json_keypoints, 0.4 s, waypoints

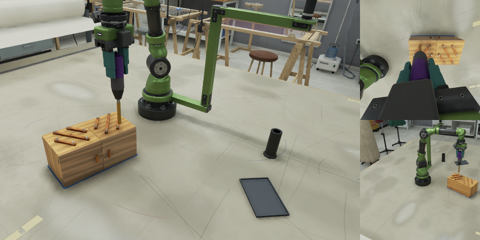R 342 98 1070, 0 2 -100, 100 -9 0, 37. Camera 879 607 1348, -75 -42 -51, -52 85 6
{"arm": {"points": [341.6, 95.4, 1189.8, 313.9, 100.5, 1069.8, 370.5, 95.4, 1070.0]}}

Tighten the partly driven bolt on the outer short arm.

{"arm": {"points": [340.6, 87.9, 1187.2, 317.9, 92.6, 1067.1, 364.5, 88.4, 1067.3]}}
